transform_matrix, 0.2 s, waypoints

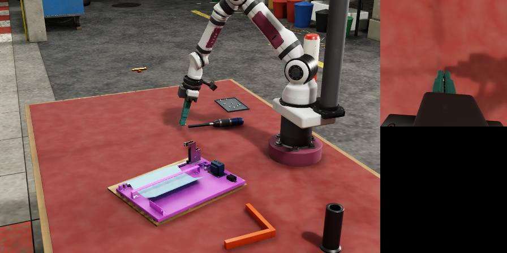R 272 -328 795, 22 -12 -97, -13 -99 9, 2. Camera 795 1218 1456, -31 -87 -38, -94 34 -2
matrix: 0.967 -0.126 0.221 0.272 -0.102 -0.988 -0.116 -0.328 0.233 0.090 -0.968 0.795; gripper: 0.002

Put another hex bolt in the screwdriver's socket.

matrix: 0.966 -0.125 0.227 0.271 -0.101 -0.988 -0.116 -0.326 0.239 0.089 -0.967 0.789; gripper: 0.000
